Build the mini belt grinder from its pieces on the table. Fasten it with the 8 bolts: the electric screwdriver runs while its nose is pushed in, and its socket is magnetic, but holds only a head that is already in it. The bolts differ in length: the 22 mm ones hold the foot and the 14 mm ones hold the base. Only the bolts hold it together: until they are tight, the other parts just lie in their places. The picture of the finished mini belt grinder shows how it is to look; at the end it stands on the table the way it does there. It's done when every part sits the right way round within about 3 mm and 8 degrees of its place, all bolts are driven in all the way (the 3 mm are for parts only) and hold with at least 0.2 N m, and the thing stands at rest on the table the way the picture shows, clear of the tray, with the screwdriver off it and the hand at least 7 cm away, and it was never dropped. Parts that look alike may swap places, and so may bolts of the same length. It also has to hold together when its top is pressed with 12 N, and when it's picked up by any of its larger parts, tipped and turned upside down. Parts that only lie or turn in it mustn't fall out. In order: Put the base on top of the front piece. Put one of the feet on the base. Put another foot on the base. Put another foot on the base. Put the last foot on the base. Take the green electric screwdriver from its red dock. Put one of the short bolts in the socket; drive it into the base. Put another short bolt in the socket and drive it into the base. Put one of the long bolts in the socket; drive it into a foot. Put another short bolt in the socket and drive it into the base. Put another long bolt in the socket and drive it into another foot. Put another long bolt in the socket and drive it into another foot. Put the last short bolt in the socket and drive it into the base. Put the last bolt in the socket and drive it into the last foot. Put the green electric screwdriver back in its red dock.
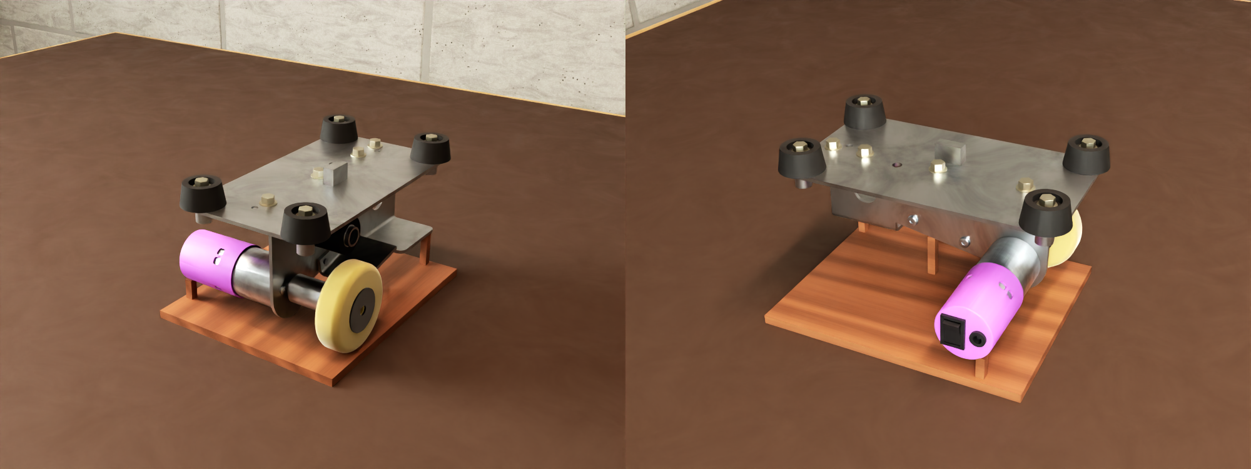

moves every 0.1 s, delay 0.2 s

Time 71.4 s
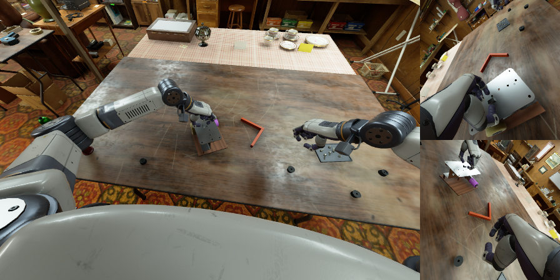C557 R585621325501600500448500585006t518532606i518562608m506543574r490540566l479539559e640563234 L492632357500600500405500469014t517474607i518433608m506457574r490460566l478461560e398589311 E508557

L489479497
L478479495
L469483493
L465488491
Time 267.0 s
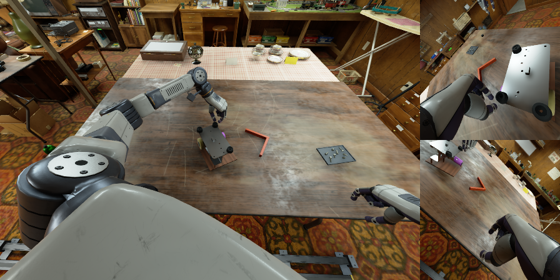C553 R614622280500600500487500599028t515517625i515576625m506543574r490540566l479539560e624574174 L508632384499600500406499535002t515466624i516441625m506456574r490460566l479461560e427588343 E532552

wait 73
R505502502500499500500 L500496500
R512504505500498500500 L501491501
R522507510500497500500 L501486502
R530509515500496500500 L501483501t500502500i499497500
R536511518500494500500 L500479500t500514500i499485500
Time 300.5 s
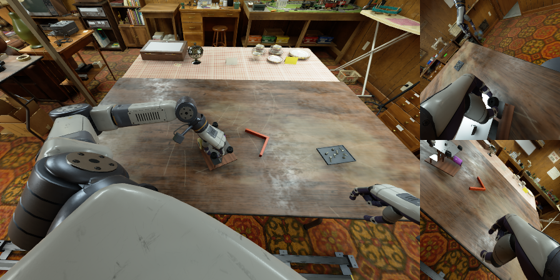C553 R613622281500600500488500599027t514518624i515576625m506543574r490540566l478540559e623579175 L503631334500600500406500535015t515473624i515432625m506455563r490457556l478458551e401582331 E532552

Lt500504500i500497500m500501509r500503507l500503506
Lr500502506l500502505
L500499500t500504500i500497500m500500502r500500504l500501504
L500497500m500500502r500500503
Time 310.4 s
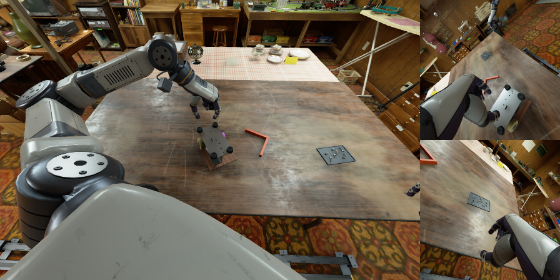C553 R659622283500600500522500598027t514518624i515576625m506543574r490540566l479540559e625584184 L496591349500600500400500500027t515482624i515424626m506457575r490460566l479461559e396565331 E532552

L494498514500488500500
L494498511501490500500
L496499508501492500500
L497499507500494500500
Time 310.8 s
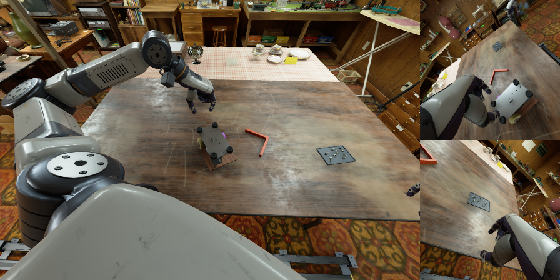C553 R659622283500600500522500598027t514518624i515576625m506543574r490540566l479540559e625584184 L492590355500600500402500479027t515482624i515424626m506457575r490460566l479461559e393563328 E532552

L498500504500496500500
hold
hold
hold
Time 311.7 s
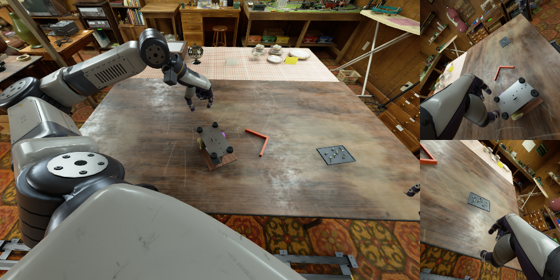C553 R659622283500600500522500598027t514518624i515576625m506543574r490540566l479540559e625584184 L491589358500600500405500470027t515482624i515424626m506457575r490460566l479461559e392562327 E532552

R500488500 L500488500e500486500
L500494500
hold
hold
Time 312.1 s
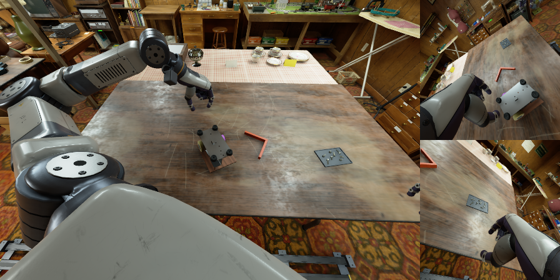C552 R659622283500600500522500598027t514518624i515576625m506543574r490540566l479540559e625584184 L491589358500600501405500470027t515482624i515424626m506457575r490460566l479461559e392562328 E532552

hold
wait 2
B500501502
B499502508
B497504517
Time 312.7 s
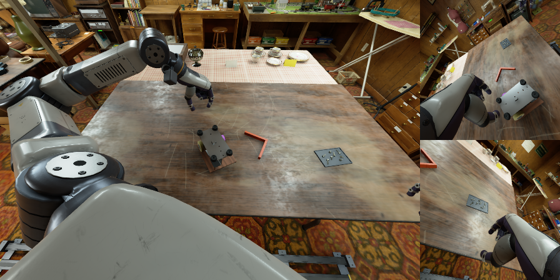C553 R659622283500600500522500598027t514518624i515576625m506543574r490540566l479540559e625584184 L491589358500600500405500470027t515482624i515424626m506457575r490460566l479461559e392562328 E532552

B497506525
B496508533
R499499501 B494510540
B494512547
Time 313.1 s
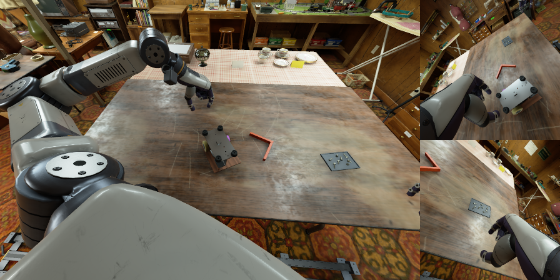C552 R659622284500600500522500598027t514518624i515576625m506543574r490540566l479540559e625584185 L491589358500600501405500470027t515482624i515424626m506457575r490460566l479461559e392562328 E532552

B494514554
B493517561
B493519566
B494521569
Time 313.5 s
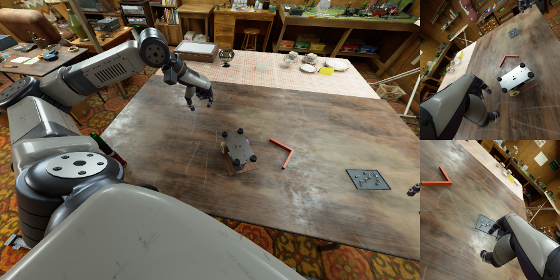C552 R659622284500600500522500598027t514518624i515576625m506543574r490540566l479540559e625584185 L491589358500600501405500470027t515482624i515424626m506457575r490460566l479461559e392562328 E532552

B495523575
B495524578
B496525579
B499526580
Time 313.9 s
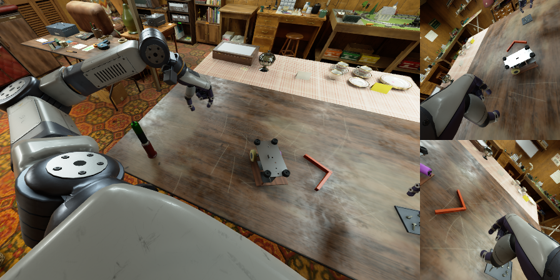C552 R659622284500600500522500598027t514518624i515576625m506543574r490540566l479540559e625584185 L491589358500600501405500470027t515482624i515424626m506457575r490460566l479461559e392562328 E532552

B500527582
B501527582
B503526582
B505525579
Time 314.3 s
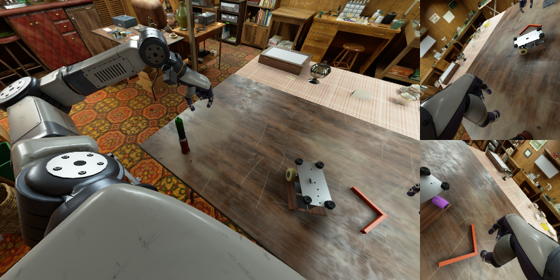C553 R659622283500600500522500598027t514518624i515576625m506543574r490540566l479540559e625584184 L491589358500600501405501470027t515482624i515424626m506457575r490460566l479461559e392562327 E532552

B506524577
B507522573
B507519568
B507517563
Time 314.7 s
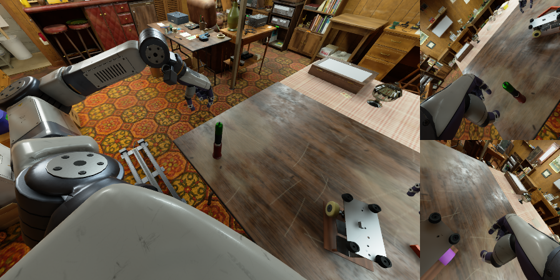C553 R659622283500600500522500598027t514518624i515576625m506543574r490540566l479540559e625584185 L491589358500600501405501470027t515482624i515424626m506457575r490460566l479461559e392562327 E532552

B508515558
B508513551
B507511544
B505509537
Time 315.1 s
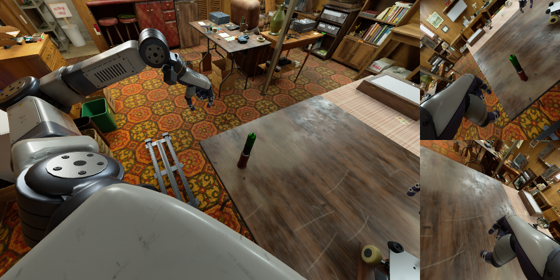C553 R659622283500600500522500598027t514518624i515576625m506543574r490540566l479540559e625584185 L491589358501600501405501470027t515482624i515424626m506457575r490460566l479461559e392562327 E532552

B504506530
B504504522
B502503513
hold
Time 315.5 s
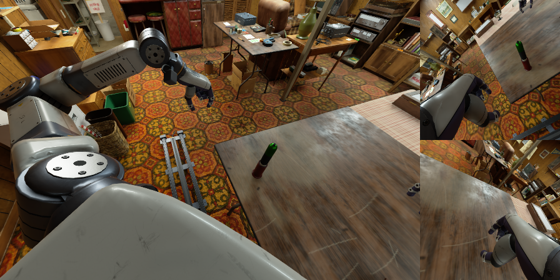C553 R660622283500600500522500598027t514518624i515576625m506543574r490540566l479540559e625584184 L491589358501600500405501470027t515482624i515424626m506457575r490460566l479461559e393562327 E532552

hold
hold
hold
hold
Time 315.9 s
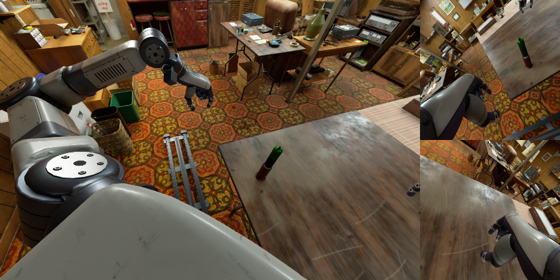C553 R659622283500600500522500598027t514518624i515576625m506543574r490540566l479540559e625584184 L491589358500600500405500470027t515482624i515424626m506457575r490460566l479461559e392562327 E532552

hold
hold
hold
hold
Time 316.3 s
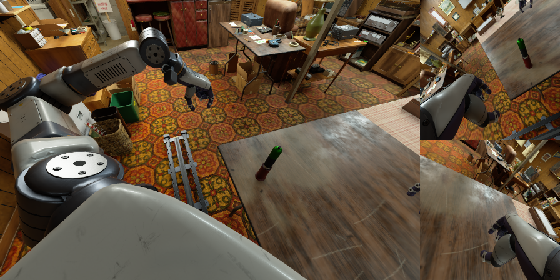C553 R659622283500600500522500598027t514518624i515576625m506543574r490540566l479540559e625584184 L491589358500600500405500470027t515482624i515424626m506457575r490460566l479461559e392562327 E532552

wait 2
E498500
E481501
E451502
E419504
E397506
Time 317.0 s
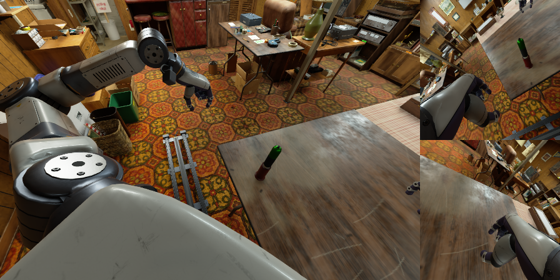C553 R658622287500600500520500598027t514518624i515576625m506543574r490540566l479540559e626584187 L489589358500600500405500468027t515482624i515424626m506457575r490460566l479461559e390562326 E531552

E395506
E414505
E447503
hold
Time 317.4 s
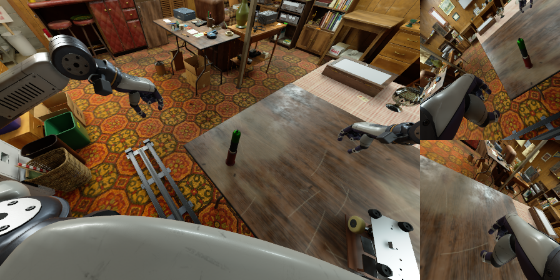C554 R627622343500600500481500598027t514518624i515576625m506543574r490540566l479540559e635584239 L443589345500600501424500435027t515482624i515424626m506457575r490460566l479461559e364561278 E509554

hold
hold
hold
hold
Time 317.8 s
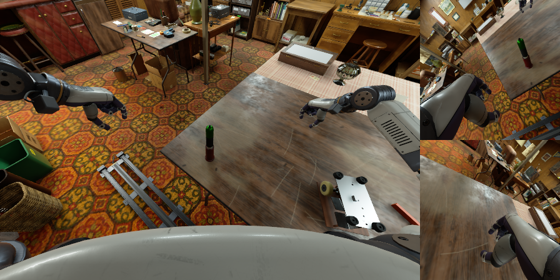C554 R605622365500600500464500593027t514518624i515576625m506543574r490540566l479540559e632584263 L424589334500600501438500422027t515482624i515424626m506457575r490460566l479461559e359561253 E499554

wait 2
Lt509495501i501499498m500499502
Lt537476495i504503493m499497511r500498507l500500503
Lt552455480i506500486m498482524r499493519l498497512
Lt543438463i506498484m498468531r497478532l493486524
Lt517442459i504493487m499464525r497468529l491477526
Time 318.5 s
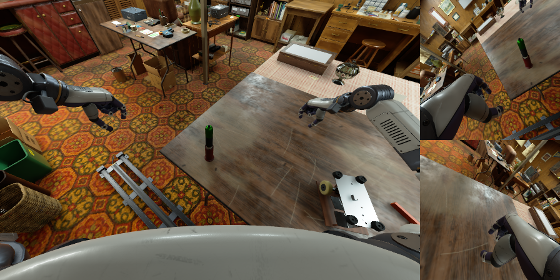C554 R605622365500600500464500593027t514518624i515576625m506543574r490540566l479540559e632584264 L424589333500600501438500422015t537471624i518426621m506455581r490459570l479461561e359561253 E498554

Lt498461470r498473520l491477519
Lt495483487i501496497m501487504r500484508l494484508
Lt495495498r500490504l498492503
Lt497499500l499495501
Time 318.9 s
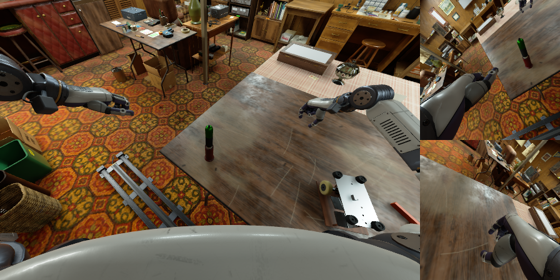C554 R605622365500600500464500593027t514518624i515576625m506543574r490540566l479540559e632584264 L424589333500600500438500422000t568407581i523420606m504419611r487429603l470438589e359561253 E498554

Rt500498501i499503501 Lt498499500
Rt500490502i499511502 Lr500499500
Rt500480501i499521500
Rt501475499i501524498
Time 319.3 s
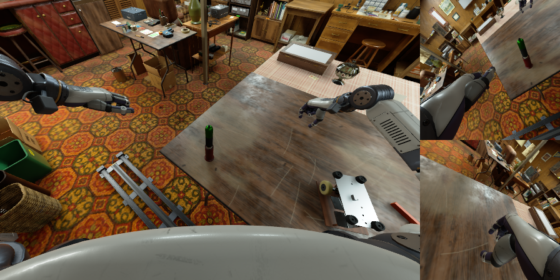C554 R605622365500600500464500593029t514517624i515578626m506543574r490540566l479540559e632584264 L424589333500600501438500422000t564405580i523420605m505416611r487421606l469432591e359561253 E498554

Rt501479498i501519497
hold
hold
hold
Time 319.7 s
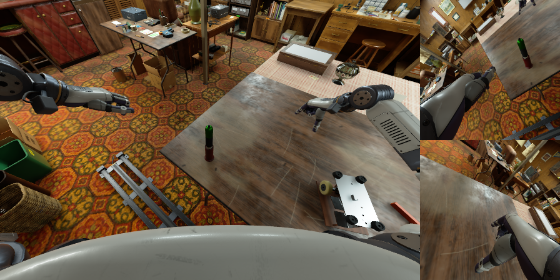C554 R605622365500600500464500593069t515490624i515604624m506543574r490540566l479540559e632584264 L424589333500600501438500422000t564405580i523419605m505416611r487422606l469431591e359561253 E498554

hold
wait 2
Rt500510501i500495501 L501500501
Rt500516500i500488501 L507501503497501498500
Rt500517497i500488501 L514501506494502495500
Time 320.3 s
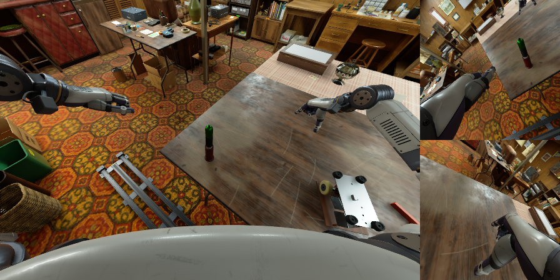C554 R605622365500600500464500593071t515488623i515604624m506543574r490540566l479540559e632584264 L424589333500600501438500422000t564405580i523419605m505416611r487422606l469431591e359561253 E498554

Rt500514490i500492499 L523502510491502493500
Rt500513484i500492490 L529504512489503491500
Rt500510486i500489484 L534505513487504490500
Rt501512491i501489483 L536505514486504489500
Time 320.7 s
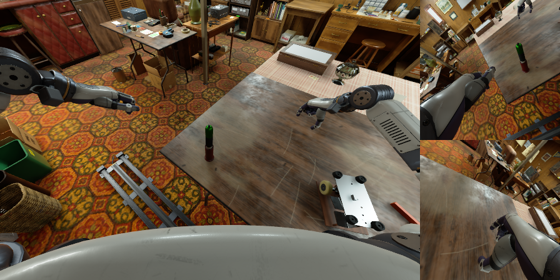C554 R605622365500600500464500593045t516507620i515591626m506543574r490540566l479540559e632584264 L429589335506600493436498423000t564405580i523419605m505416611r487422606l469431591e361566261 E498554

Rt501511497i501490490 L539505515485504488500
Rt501512499i501490496 L539506515485504488500
Rt501509500i501488500 L539506516486504488500
Ri501489500 L538506516486504488500
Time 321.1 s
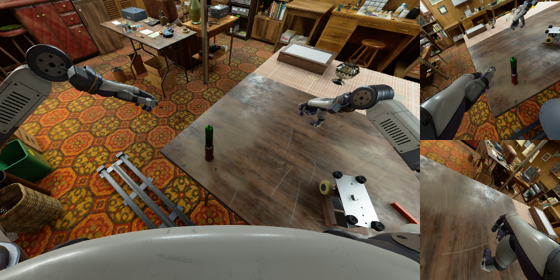C554 R605622365500600500464500593024t517521607i516577608m506543574r490540566l479540559e632584264 L444591340520594473431494427000t564405580i523419605m505416611r487422606l469431591e369575278 E498554

Ri501495500 L538505515486504488500
Rt500499500i500499499 L538506514486504488500
Rt500499498i501494497m500500499r500500499l500500499 L538506514486504488500
Rt500507495i502486494m500500497r500500497l500500498 L538506514485504488500e533511525
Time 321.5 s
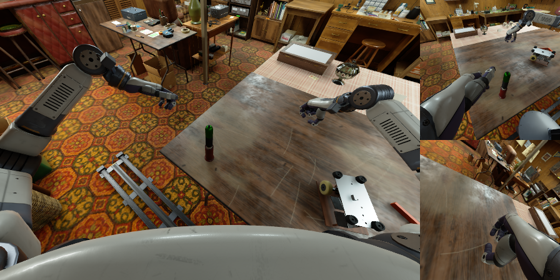C554 R605622365500600500464500593009t518530607i518564608m506543574r490540566l479540559e632584264 L461593346533582453426491434000t564405580i523419605m505416611r487422606l469431591e382582292 E498554

Rt502515493i504482491l501500497 L537506515485504488500
Rt501513495i502488495m500500497r500500497 L537507515486503488500
Rt500496503i498510505m500500502r500500502l500500502 L538507514486503488500
Rt499493504r500500502l500500502 L538506513486504489500
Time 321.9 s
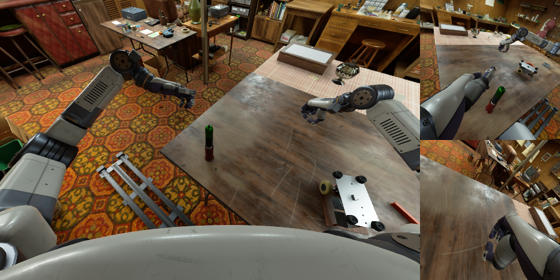C554 R605621365500600500464500593000t518536603i520553602m506543572r490540564l479540557e632583264 L477594351542563435420491440000t564405580i523419605m505416611r487422606l469431591e396587302 E498554

Rt499492504 L539506513486504489500
Rm500500502r500500501l500500501 L538506513486504488500
L536507512486504488500
L533508510486504489500
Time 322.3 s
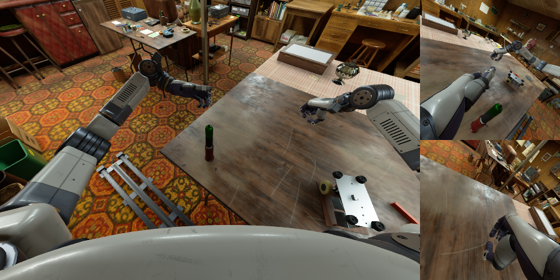C554 R605621365500600500464500593005t518533605i518562607m506543573r490540565l479540559e632583264 L493596356546541421416493447000t564405580i523419605m505416611r487422606l469431591e413591310 E498554

L527510503488503491500
L519512495489503492500
L509514487491502493500
L502513482492502493500
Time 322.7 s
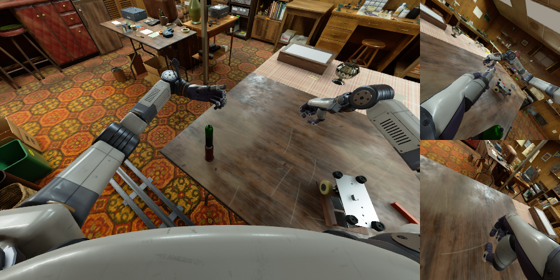C554 R605621365500600500464500593007t517531606i518563607m506543575r490540566l479539559e632583264 L506598359546518413412496453000t564405580i523419605m505416611r487422606l469431591e432592314 E498554

L499511483494501495500
L499508487495501496500
hold
L500502497
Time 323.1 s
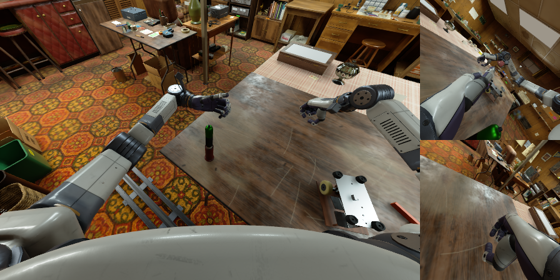C554 R605621365500600500464500593007t517531606i518563607m506543575r490540566l479539559e632584264 L508603353545503411410499455000t564405580i523419605m505416611r487422606l469431591e434600311 E498554

L500500500
hold
hold
hold
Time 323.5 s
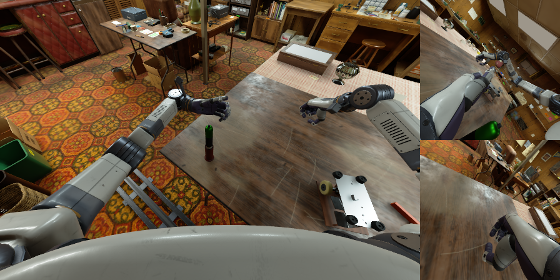C554 R605621365500600500464500593007t517531606i518563607m506543575r490540566l479539559e632583264 L508604351544500410410500456000t564405580i523419605m505416611r487422606l469431591e434602309 E498554

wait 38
L499501497e495499499
L498505491
L496509485
L495511482
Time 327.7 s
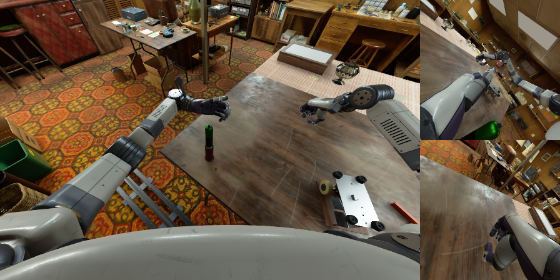C554 R605622365500600500464500593007t517531606i518563607m506543575r490540566l479539559e632584264 L508604351544500410410500456000t564405580i523419605m505416611r487422606l469431591e433602309 E498554

L495509480
L495507478
L496504476
L495502476
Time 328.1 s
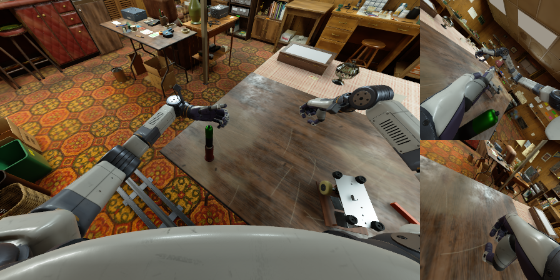C554 R605622365500600500464500593007t517531606i518563607m506543575r490540566l479539559e632584264 L506608344544500410410500456000t564405580i523419605m505416611r487422606l469431591e427608304 E498554

L494501478
L492501482500500499500
L491501487
L491501491
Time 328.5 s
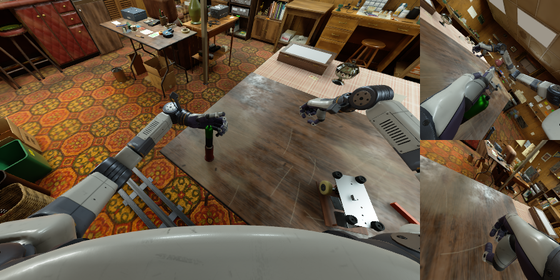C554 R605622365500600500464500593007t517531606i518563607m506543575r490540566l479539559e632584264 L504609335544500410410500456000t564405580i523419605m505416611r487422606l469431591e420613297 E498554

L494500495
L497500498
hold
hold
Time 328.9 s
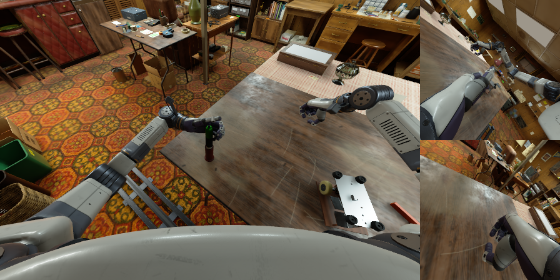C554 R605622365500600500464500593007t517531606i518563607m506543575r490540566l479539559e632584264 L501610330544500410410501456000t564405580i523419605m505416611r487422606l469431591e416615293 E498554

Li500513493m500514492r501514492l501511493
L500500500
Li500512492m500514492r500513492l501510493
Li499510491m500512490r500511490l500496503
Li499509491m500510490r500509490
